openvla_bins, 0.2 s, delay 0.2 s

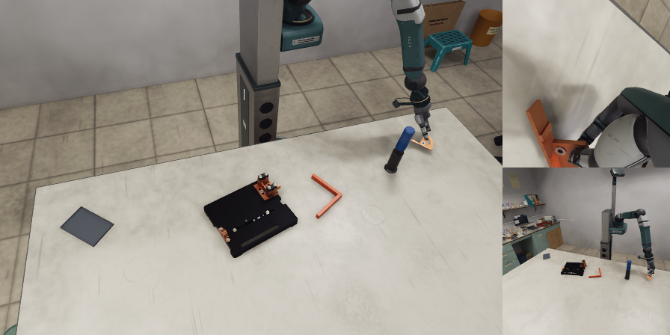R 695 -122 1426, 20 98 -7, 50 -5 87, 0, tips 15 39 124, 17 53 125, 7 45 63. Base. Camera 1047, 0 -65 -76

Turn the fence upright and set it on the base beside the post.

128 128 129 128 128 128 1 128 128 128 128 128 128 128 128 128 128 128 128
